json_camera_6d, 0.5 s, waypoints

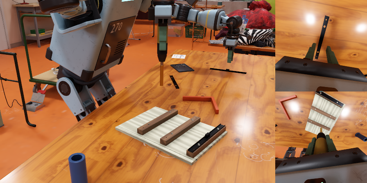R 79 -146 834, 2 93 37, -10 37 -92, 32. L 526 -181 1519, 2 93 37, -48 33 -81, 36. Base. Camera 471, -2 -93 -37
{"right": {"position": [0.079, -0.146, 0.834], "rotation": [0.995, 0.020, -0.098, -0.099, 0.370, -0.924], "gripper": 0.032}, "left": {"position": [0.526, -0.181, 1.519], "rotation": [0.877, 0.163, -0.452, -0.480, 0.332, -0.812], "gripper": 0.036}, "base": [0.000, 0.000, 0.000]}

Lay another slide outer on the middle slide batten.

{"right": {"position": [0.079, -0.146, 0.834], "rotation": [0.995, 0.021, -0.098, -0.099, 0.370, -0.924], "gripper": 0.000}, "left": {"position": [0.534, -0.128, 1.537], "rotation": [0.873, 0.166, -0.459, -0.487, 0.330, -0.808], "gripper": 0.036}, "base": [0.000, 0.000, 0.000]}
